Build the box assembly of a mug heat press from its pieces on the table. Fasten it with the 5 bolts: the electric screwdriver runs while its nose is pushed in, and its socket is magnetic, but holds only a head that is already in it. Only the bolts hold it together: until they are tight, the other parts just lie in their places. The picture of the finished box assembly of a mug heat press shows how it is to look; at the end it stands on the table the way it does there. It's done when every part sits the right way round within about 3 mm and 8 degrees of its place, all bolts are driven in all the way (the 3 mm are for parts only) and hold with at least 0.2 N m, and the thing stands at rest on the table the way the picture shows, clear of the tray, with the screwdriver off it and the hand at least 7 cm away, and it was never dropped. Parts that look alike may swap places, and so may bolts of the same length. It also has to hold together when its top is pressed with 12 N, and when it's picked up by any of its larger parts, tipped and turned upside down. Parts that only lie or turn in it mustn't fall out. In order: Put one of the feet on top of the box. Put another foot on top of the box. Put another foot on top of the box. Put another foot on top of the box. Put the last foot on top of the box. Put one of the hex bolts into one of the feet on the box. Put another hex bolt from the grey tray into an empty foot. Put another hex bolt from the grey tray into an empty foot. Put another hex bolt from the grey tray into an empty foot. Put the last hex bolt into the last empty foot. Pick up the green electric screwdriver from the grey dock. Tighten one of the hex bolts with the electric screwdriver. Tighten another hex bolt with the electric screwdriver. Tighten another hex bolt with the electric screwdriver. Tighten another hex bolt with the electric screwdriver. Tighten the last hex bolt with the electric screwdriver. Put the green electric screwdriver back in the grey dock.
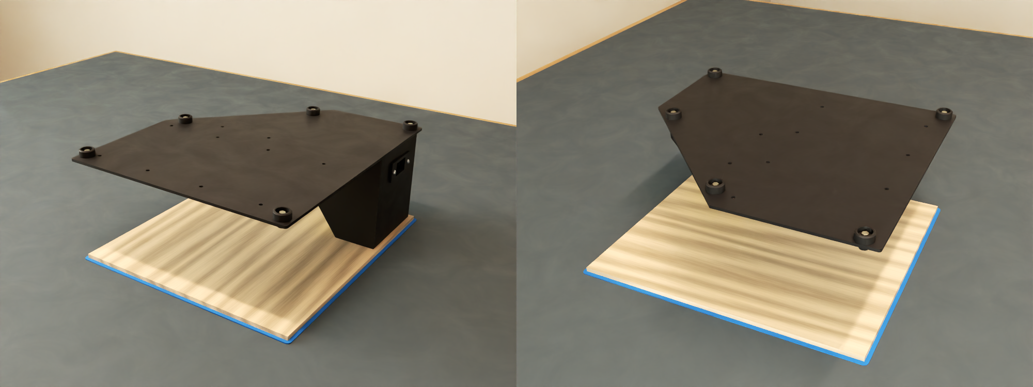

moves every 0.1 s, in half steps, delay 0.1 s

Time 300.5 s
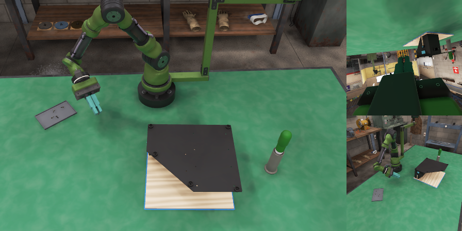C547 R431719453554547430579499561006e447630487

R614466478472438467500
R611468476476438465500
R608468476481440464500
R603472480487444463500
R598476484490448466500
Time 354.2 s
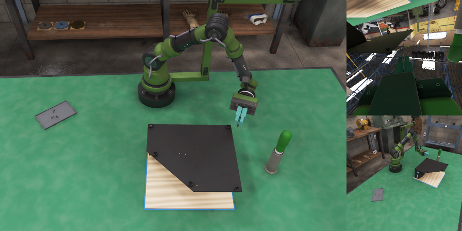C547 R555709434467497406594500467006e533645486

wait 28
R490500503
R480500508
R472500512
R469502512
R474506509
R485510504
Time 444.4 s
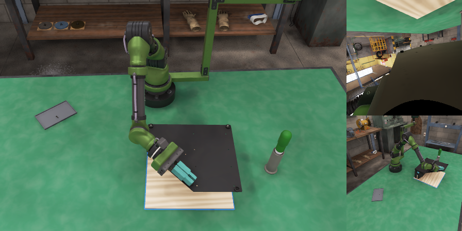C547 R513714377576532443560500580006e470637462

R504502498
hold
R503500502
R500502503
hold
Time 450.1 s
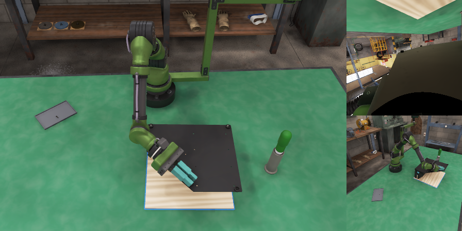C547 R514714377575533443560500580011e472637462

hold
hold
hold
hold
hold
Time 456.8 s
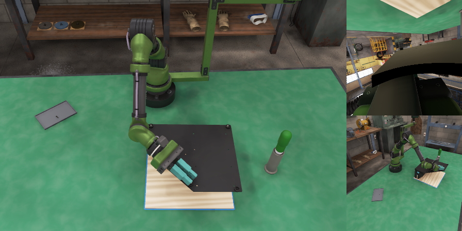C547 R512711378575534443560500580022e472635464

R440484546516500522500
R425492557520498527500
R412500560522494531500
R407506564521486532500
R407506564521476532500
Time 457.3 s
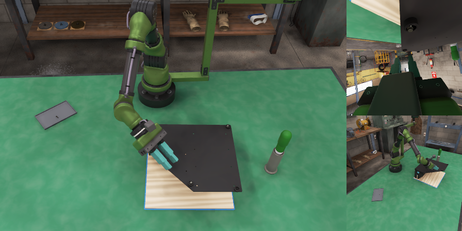C547 R495708390566557451559501581023e472626477

R413512563520462534500
R416518563517448534500
R416524565512438535500
R412530568509432536500
R409532568505430538500
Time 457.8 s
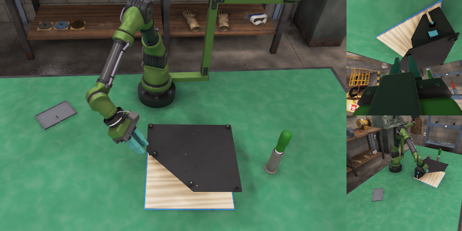C547 R471711408555582485524502597023e469627478

R405532567500430537500
R407530564493430537500
R414530561489428536500
R414530559487428532500
R409530558483430530500
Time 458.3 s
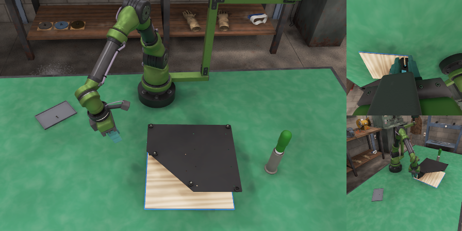C547 R446720425524597508460502592023e467626480

R408530557483430524500
R409530558486430517500
R412528560490432510500
R415526560494432505500
R415524560498430503500
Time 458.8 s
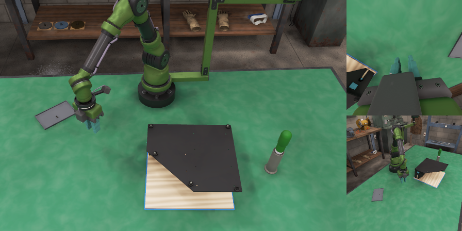C547 R422728441502600501412501548023e463624487

R415524560499430502500
R415526560500430500500
R415530560500430500500e449522496
R415528560500432503500e455524487
R416524563500432503500e457526489
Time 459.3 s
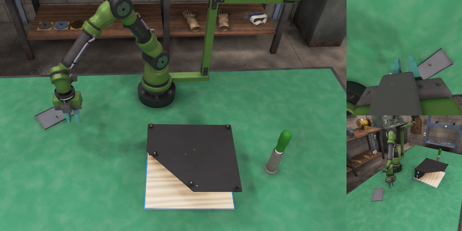C547 R398735458501600500401501485023e450628488

R421522559500432500500e455528490
R427524554500436500500e455530490
R439524545499448502500e460530491
R450522535500460503500
R466518523502474501500e476520495
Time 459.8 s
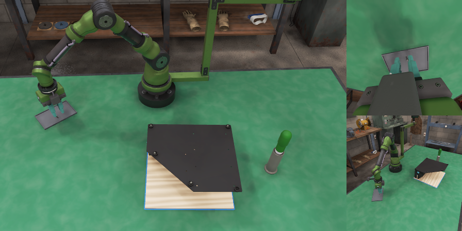C547 R378742473501600500426500433023e437636485

R485516511500486500500
R495510504
hold
hold
hold
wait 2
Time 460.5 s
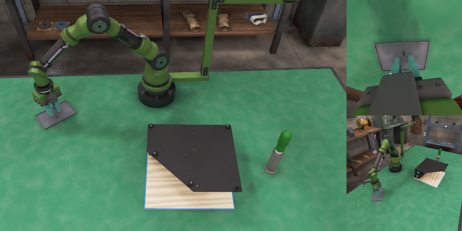C547 R373745476500600500435500424023e433639485

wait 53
R500500500500500500488
R498502499e503504490
R497504500
R498508499500498500500e499506487
R497512500
R498514499500498500500e497508488
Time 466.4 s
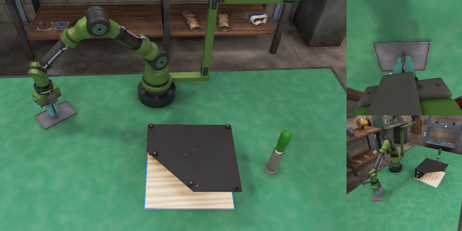C547 R373746476500600500436500423011e433640483

R499514502
R500512500e499508487
R501508498
R501504498
hold
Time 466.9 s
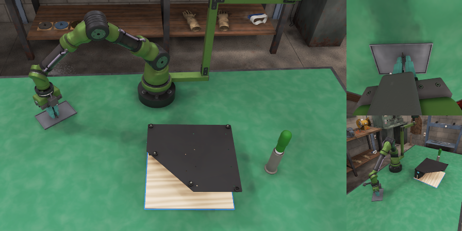C547 R373749476500600500436500423011e433643480

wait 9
R500502500
R500504500
hold
hold
hold
hold
hold
hold
hold
Re494496515
hold
hold
hold
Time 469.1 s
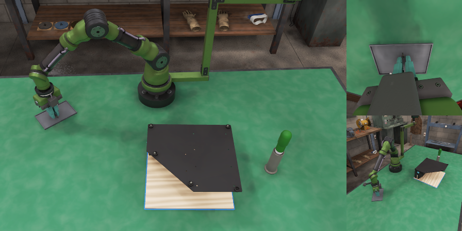C547 R373749476500600500436500423011e432642482

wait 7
R501502498
R504502498500500500489
Re506500492
hold
hold
hold
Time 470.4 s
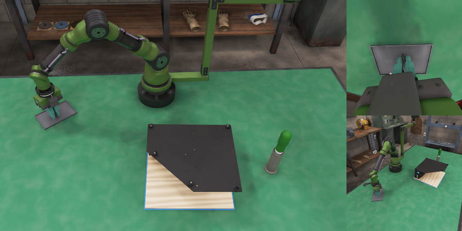C547 R373749475500600500436500423007e433642481

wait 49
R500498500
R500490500
R505478496500498503500e517488493
R517468490502494504500
R534462480504488505500
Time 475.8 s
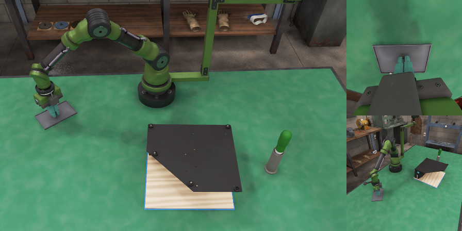C547 R374746475499600500437500422006e434641480

R552462468507482507500
R566466459509476511500
R577466454508472513500
R582466451507470515500
R582468448508470516500
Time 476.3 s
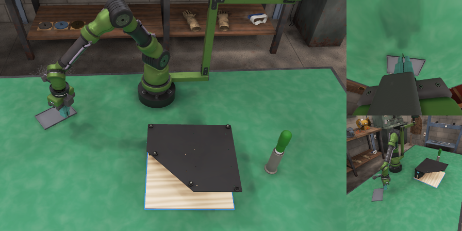C547 R391736465488599505455499411006e452630480

R582470448508470516500
R587472447507470515500
R589474448504470515500
R588472450503470517500
R586470449503472517500
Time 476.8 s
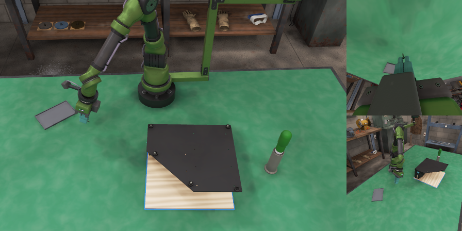C547 R414728451471596505482499402006e472622488

R584470445503472517500
R584470442501470516500
R588470442498470516500
R592470443498470516500
R594472447498470516500
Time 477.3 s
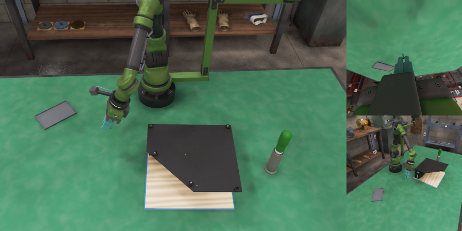C547 R438720436455589495510499401006e479620497

R593474449497470518500
R591476449496468517500
R590476446494468515500
R590472444493470517500
R591474442493470517500
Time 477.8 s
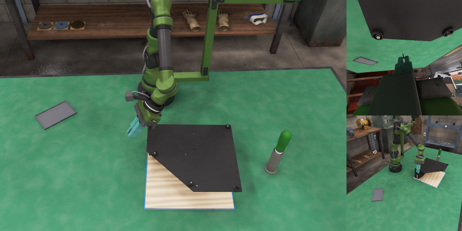C547 R464712421446581477539500408006e484620497

R595482443491468516500
R598490445490466515500
R601494445490466515500e551514477
R601494442488468513500
R604496441487466515500
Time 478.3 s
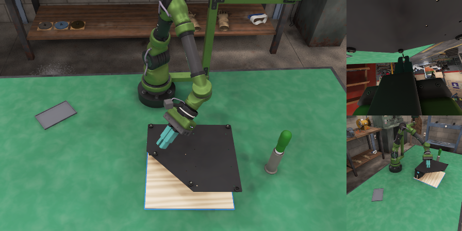C547 R490709406445569453564500424006e494623491

R602496443485466514500
R603496446485466511500
R603494446485466511500
R602494443483466510500
R601494442481466509500
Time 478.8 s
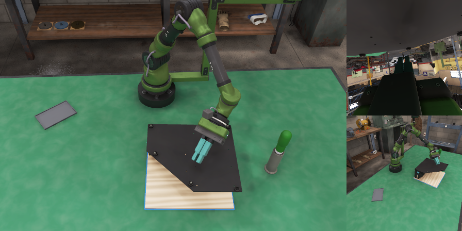C547 R519707390456555429585500447006e508629484

R601494442481464509500
R601496442483464507500
R597504444482466504500
R586510449482470504500
R568514460485476504500
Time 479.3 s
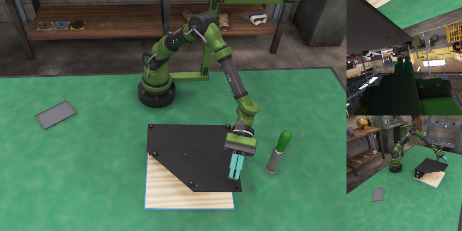C547 R546707375478539410597500476006e520638478

R546516474490482500500
R522514486496490499500
R508510496497496500500
hold
hold
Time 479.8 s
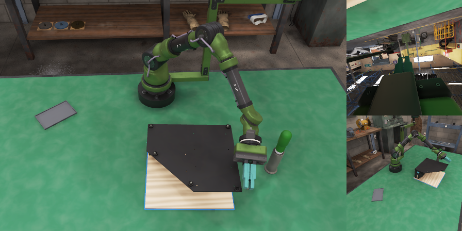C547 R555710370488532406599500487006e526645475

hold
hold
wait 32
R494500501
R485500504
R474500506
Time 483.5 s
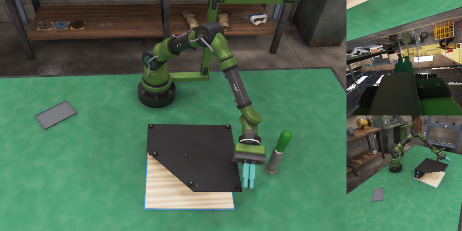C547 R554711371488532406599500487006e526645475

R471500506
R474504506
R482508504
R492508501
R497508500
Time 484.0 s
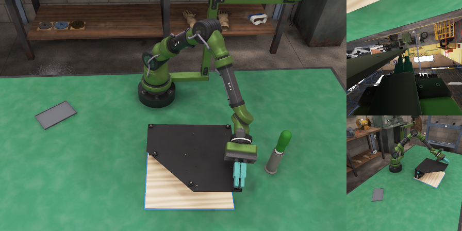C547 R548712372488532406599500487006e524642476

R500508500
R500506500
hold
R500502500
R503504500
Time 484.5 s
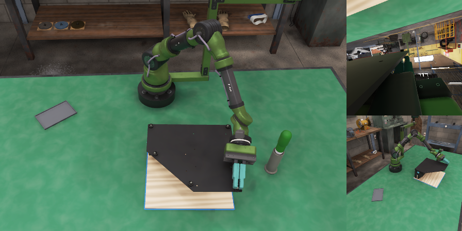C547 R547713372488532406599500487006e524643476

R502504501
hold
R499498502
R497500500
R496502499
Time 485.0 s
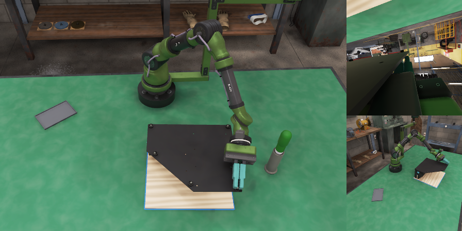C547 R548713372488532406599500487006e524643476

R497502498
R500502497
R502504497
R504504501
hold
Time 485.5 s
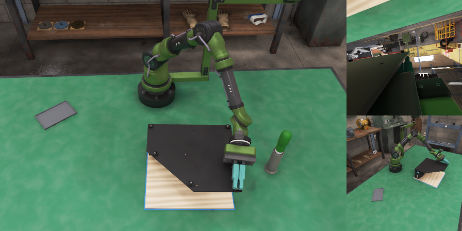C547 R547713372488532406599500487006e524643476

R505504506
hold
R501502506
R498502506
R496502502
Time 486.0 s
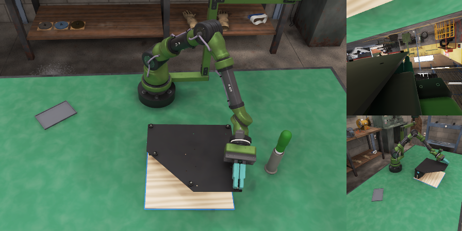C547 R548714373488532406599500487006e524643476

R496502499
R498502496
hold
R500502497
R501502498
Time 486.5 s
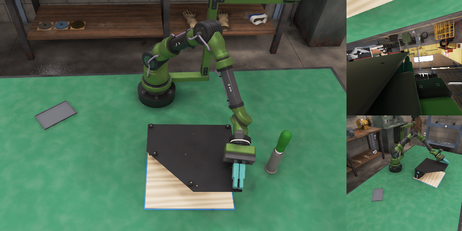C547 R547714372488532406599500487006e524643476

R503502500
R502502501
hold
hold
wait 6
Re513504512
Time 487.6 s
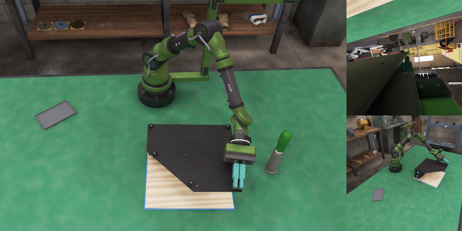C547 R548714372488532406599500487006e524643476

hold
hold
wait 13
R500502500502500501514
R500502500502500501505
hold
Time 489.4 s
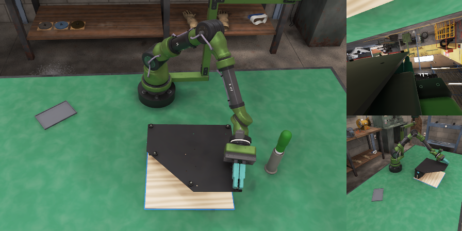C547 R548714372488532406599500487006e526644477

hold
hold
hold
hold
hold
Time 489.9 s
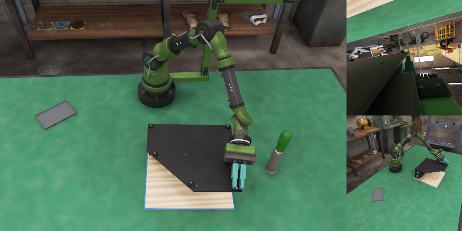C547 R547714372488532406599500487011e526644477

hold
hold
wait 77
R502500501500500500540
R502494501501500498540
R500484503503500500540
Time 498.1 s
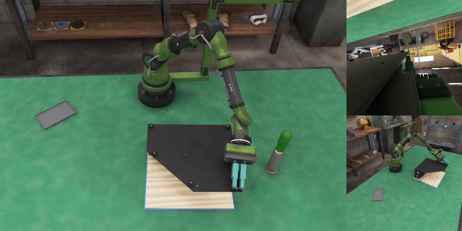C547 R548714373488532406599500487011e526644477

R501472508506506499540
R503468517512514497540
R508470530522524494530
R510476544530532492500
R515480558538542485500
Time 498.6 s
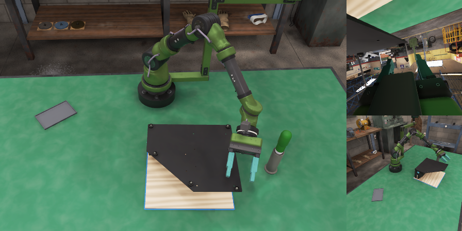C547 R549706378477544413596499474063e523640480

R517482566544548480500
R519482570547552475500
R524480569547554469500
R531480564543556464500
R538480560538556461500
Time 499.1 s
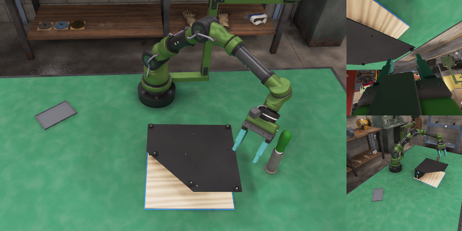C547 R554701396461580455574498433063e523641477

R543482553534556456500
R546482545529556452500
R550480536523556450500
R555478530519556450500
R561478524513556448500
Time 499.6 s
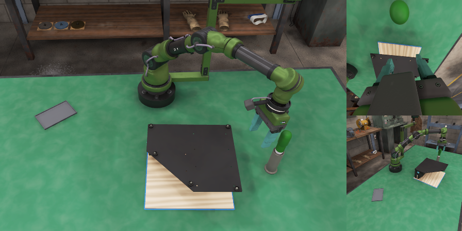C547 R567695408489599495530498405063e522647469

R569478520507556446500
R573478515501554447500
R572482510497552449500
R564500507494544457500
R551520504493536465500
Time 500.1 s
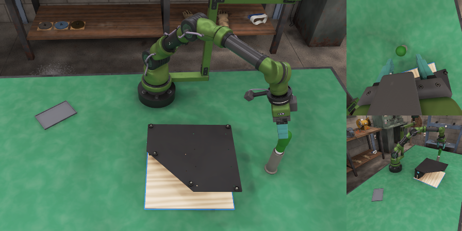C547 R586690413535593492480499402063e514637473

R535542503493524475500
R522558501495514487500
R510562500
R504554501
R500536500
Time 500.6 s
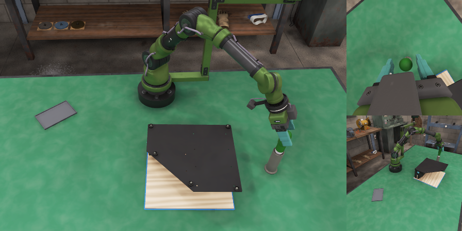C547 R593703414547587482464500407063e512634477

R497520500
R497508500
R500504500
hold
hold
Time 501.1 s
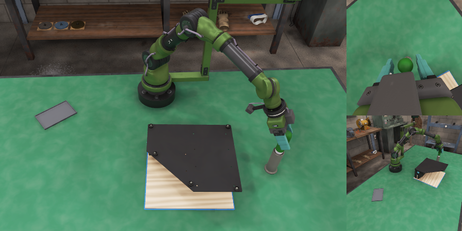C547 R593707414547587482464500407063e513635476

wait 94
R501504498500500500486
R502512497
R502518497
R503520495
R502516497
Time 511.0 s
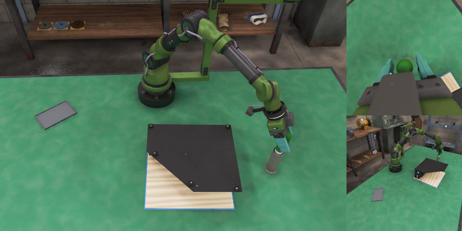C547 R594709413547587482465500407056e514636475

R501508498
hold
hold
R500500500500500500460
R500500500500500500460
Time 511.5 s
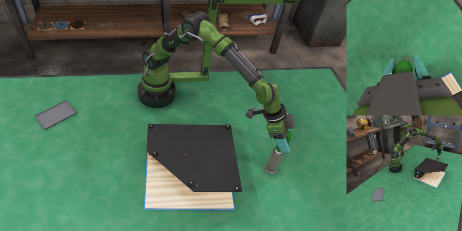C547 R594711413547587482465500407042e514637474

R500500500500500500490
R500500500500500500490
R500500500500500500490
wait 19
R500496500
R498488499
R498474499
R498458499
R499440502
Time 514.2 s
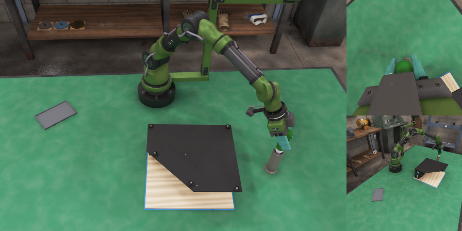C547 R594708413547587482464500407041e514636475

R500422500
R501414498
R503414500
R496422495498502499500
R489436487498506499500
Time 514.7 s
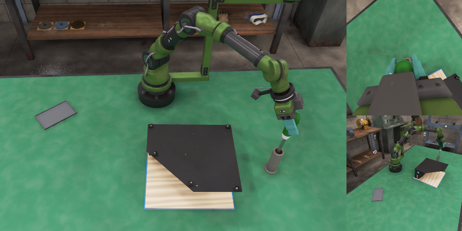C547 R594687413547587482464500407041e512634477

R475452473500512500500
R463464456500520500500
R448476443501526498500
R429486434500532500500
R421490428500536500500
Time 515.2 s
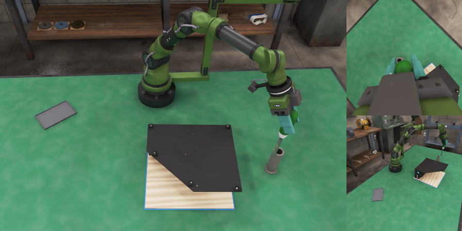C547 R584676402543586474449500414041e510634476

R420490423500538500500
R421490421500538500500
R422488424500538500500
R426490432500536500500
R430496440499534502500
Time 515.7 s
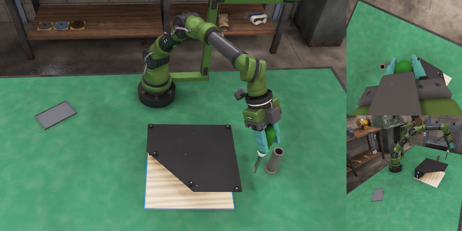C547 R562674381532587461422500437041e507635472

R442504451499528502500
R456506461498522499500
R471506475498514499500
R485506487500506500500
R493506495
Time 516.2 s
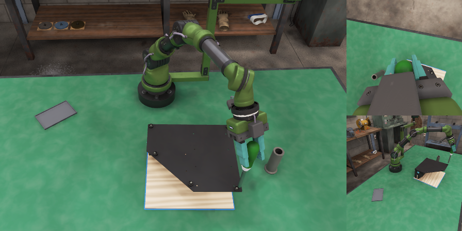C547 R550675370523586455411500455041e506638467

hold
hold
hold
hold
R500498500
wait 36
R498502503
R497504505
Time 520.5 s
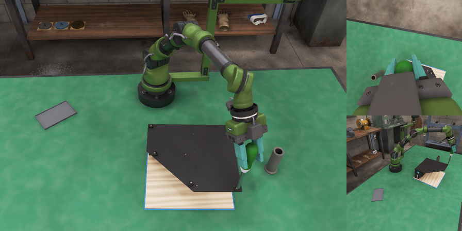C547 R549676370523587455411500455041e506638466

R498508506
R499510504
R500508503
R500504500
R500502500
